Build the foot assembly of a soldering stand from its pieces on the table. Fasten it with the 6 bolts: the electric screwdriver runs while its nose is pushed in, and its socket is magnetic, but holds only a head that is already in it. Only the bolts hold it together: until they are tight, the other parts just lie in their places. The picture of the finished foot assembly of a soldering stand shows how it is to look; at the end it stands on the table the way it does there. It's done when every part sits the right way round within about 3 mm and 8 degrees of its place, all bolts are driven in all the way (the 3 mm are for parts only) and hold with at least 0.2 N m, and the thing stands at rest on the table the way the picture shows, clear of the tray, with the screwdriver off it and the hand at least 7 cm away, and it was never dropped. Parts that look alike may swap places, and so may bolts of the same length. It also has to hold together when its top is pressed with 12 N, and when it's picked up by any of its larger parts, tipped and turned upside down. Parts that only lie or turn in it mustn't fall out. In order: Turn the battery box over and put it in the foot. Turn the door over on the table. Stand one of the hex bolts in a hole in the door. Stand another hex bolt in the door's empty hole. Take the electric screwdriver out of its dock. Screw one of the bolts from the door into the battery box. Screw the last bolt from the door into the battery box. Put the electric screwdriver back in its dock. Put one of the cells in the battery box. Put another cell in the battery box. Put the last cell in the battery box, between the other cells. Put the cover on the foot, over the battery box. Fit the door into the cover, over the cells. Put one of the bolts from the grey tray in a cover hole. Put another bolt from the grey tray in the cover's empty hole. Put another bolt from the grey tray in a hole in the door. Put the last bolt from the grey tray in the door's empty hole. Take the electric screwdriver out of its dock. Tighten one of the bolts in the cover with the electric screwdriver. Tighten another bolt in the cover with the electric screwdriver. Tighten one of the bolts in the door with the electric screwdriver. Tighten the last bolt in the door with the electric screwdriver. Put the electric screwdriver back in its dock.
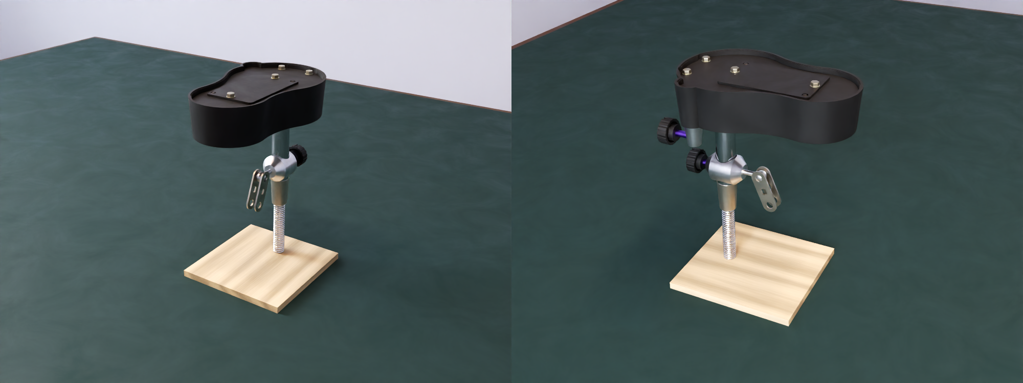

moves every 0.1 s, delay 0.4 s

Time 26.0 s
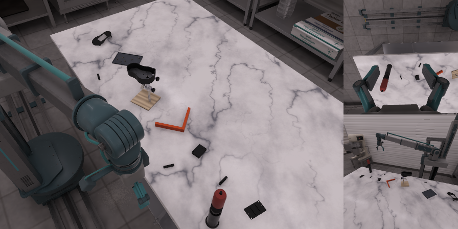C550 R472661329502600500444501583096e454608346

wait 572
R502502503499501500500
R504506507499504499497
R510512515497508498500
R515519523495512497493
R521527533493516496500
R525533541492520495497
R528537545492523493500
R530539547493524492500
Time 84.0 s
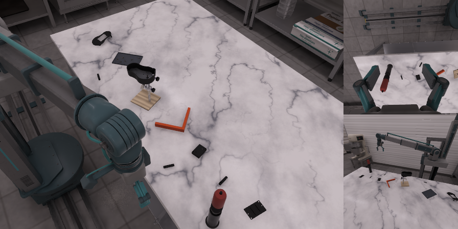C550 R474663331503600499448503586089e455610350

R531538548493524490497
R531539548493523489493
R532538549494523488500
R533537550495523488500
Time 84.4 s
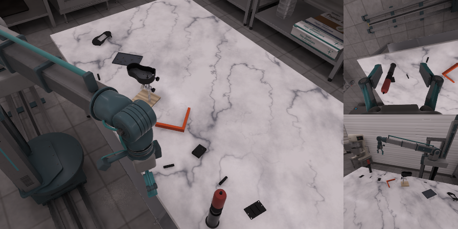C550 R481673343507599490468512594086e459620367

R533537551496523487497
R534537551496522486494
R533538551497522485500
R533538551498521484496
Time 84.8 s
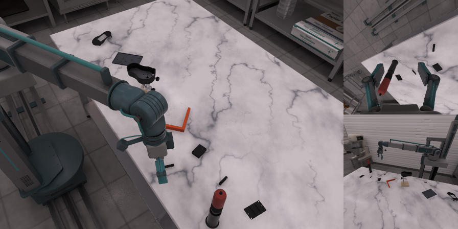C550 R492686359515597479497522598079e463632385

R532539551499521483500
R532539550500520483500
R532539550501520482497
R532539550502519482494
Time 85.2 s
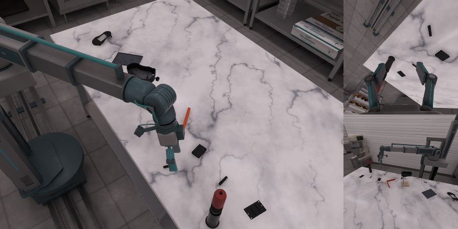C550 R501696372521593472520524595071e468644403

R530538549503518482500
R528537548504517482500
R524534541504515484500
R520531534504512486500
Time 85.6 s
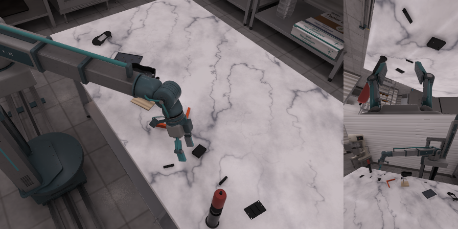C550 R512709389532588465547518587063e471656419

R514525523503508490500
R509519514502505494503
R504512507501502497503
R502507504500501499503
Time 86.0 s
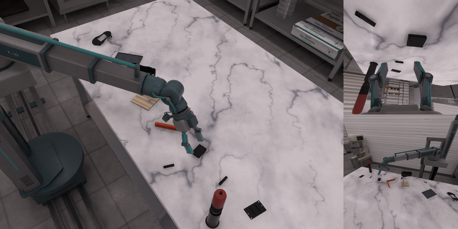C550 R520718401540583462561507579063e473668432

R501503502500500499503
R500501501500500500496
R500500500
hold
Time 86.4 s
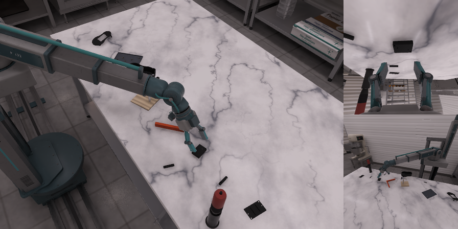C550 R523724406543581461566501575065e474674435

R500499500500500500506
hold
R500500500500500500515
hold
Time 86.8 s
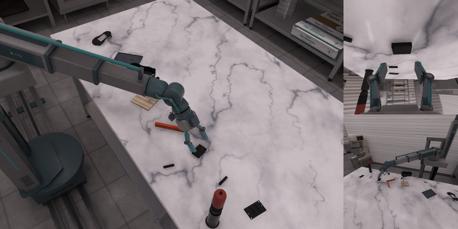C550 R523725406544581461566500575062e474674436

hold
R500500500500500500488
hold
hold
